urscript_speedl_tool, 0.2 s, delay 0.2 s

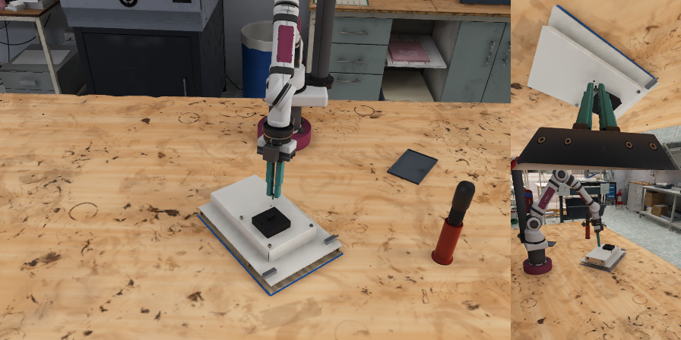R 46 710 873, -4 99 -14, 89 -3 -46, 8. Camera 815, 0 60 80, 100 0 0

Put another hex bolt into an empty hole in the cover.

speedl(in_tool([0.001, -0.005, 0.014, 0.00, 0.00, 0.00]), a=5)
rq_move(237)
